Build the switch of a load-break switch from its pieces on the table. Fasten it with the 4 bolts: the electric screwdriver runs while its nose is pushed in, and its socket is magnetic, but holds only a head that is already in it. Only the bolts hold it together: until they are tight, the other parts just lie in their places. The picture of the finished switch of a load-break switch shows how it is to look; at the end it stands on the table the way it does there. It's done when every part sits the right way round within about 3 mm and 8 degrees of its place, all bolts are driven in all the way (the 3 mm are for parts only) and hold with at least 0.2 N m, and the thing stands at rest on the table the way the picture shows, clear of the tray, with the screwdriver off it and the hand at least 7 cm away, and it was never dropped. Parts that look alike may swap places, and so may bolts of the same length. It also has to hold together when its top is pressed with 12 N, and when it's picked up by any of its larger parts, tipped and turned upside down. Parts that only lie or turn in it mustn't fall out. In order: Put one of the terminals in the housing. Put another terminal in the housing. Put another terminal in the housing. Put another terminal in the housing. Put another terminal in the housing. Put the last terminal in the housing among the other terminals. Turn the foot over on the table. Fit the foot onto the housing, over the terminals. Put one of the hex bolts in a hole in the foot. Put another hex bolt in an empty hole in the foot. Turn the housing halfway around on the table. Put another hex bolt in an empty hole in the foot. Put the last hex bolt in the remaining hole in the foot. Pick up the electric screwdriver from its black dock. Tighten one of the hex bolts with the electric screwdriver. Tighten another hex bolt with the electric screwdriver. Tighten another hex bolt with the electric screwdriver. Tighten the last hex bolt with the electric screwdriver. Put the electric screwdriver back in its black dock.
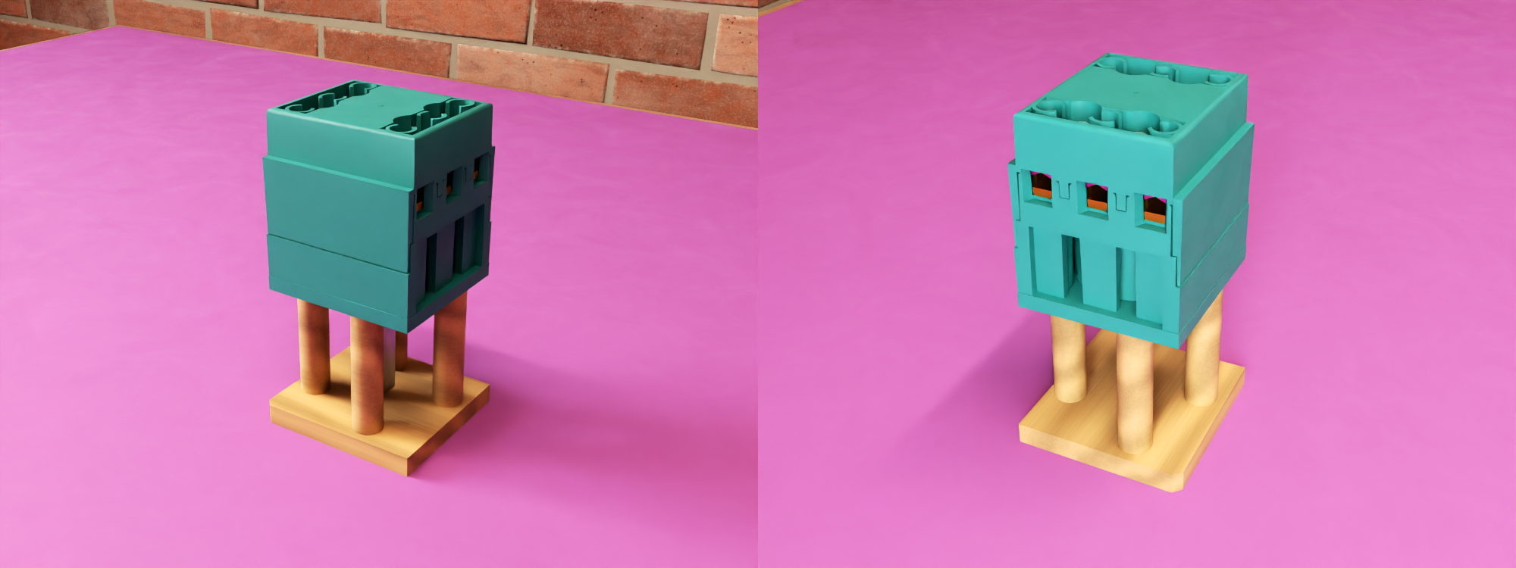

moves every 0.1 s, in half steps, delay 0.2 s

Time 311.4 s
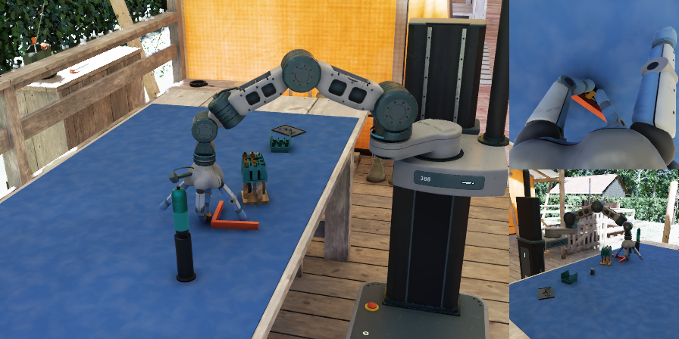C524 R460701634492600501514500599006t500488657i617500645m500513657r389500648e527600636

R507500500
R504496501
R504494498
R504494498
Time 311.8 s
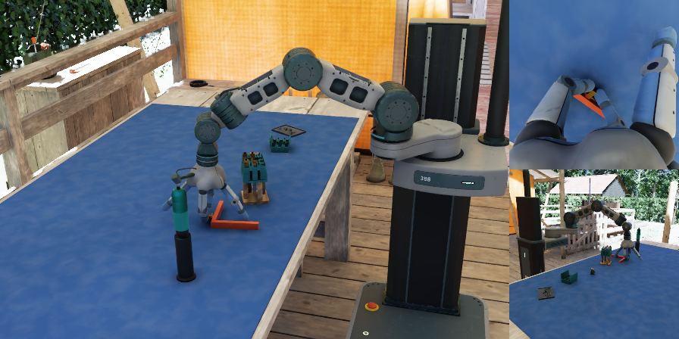C524 R461701634492600501514500599006t500488657i617500645m500513657r389500648e528599636

R504494498499500497500
R504492498499500494500
R506492499500500493500
R504494501500500493500
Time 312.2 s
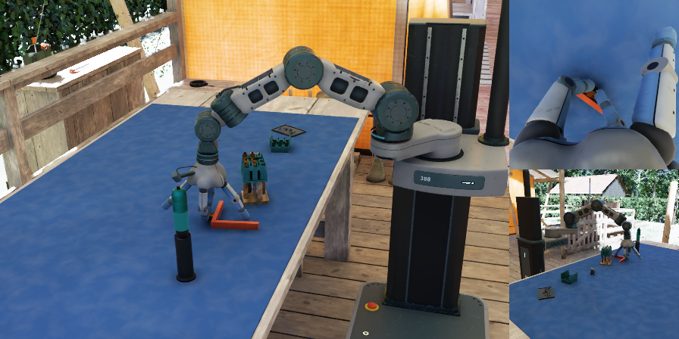C524 R461699634492600501514500599006t500488657i617500645m500513657r389500648e529598636

R507496500498500492500
R507496500498500489500
R507494500499500487500
R506496499499500487500
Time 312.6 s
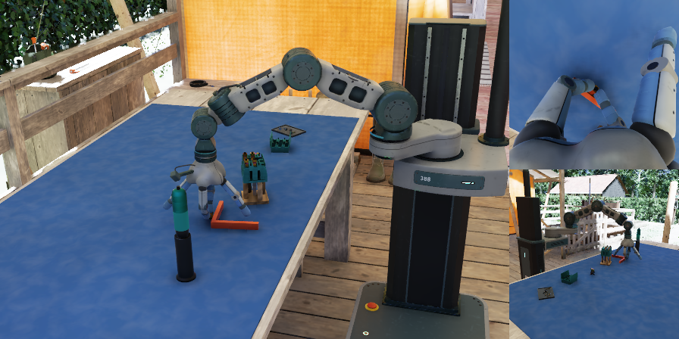C524 R462698634498600501514500599006t500488657i617500645m500513657r389500648e528599636

R503496499497500486500
R506498499497500486500
R506498499497500486500
R506498499497500486500
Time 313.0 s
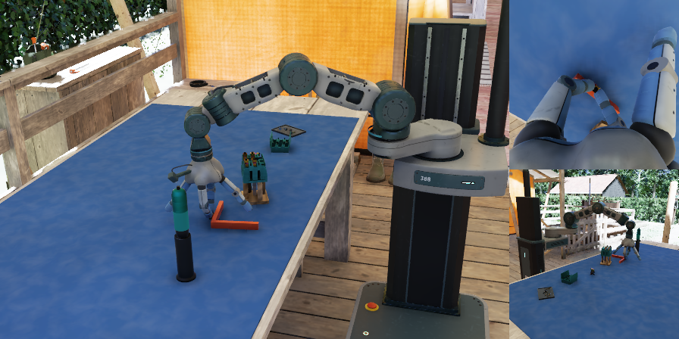C524 R464697634508600499514500599006t500488657i617500645m500513657r389500648e525603638

R503500502498500489500
R496500502
R492498502501500506500
R486498500502500516500
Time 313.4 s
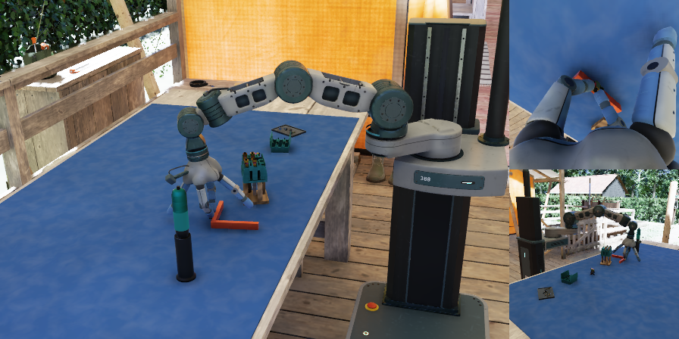C524 R465697634516599498514500599006t500488657i617500645m500513657r389500648e522608640

R486500500503500521500
R484504502503500521500
R489508502502500516500
R493510503502500508500
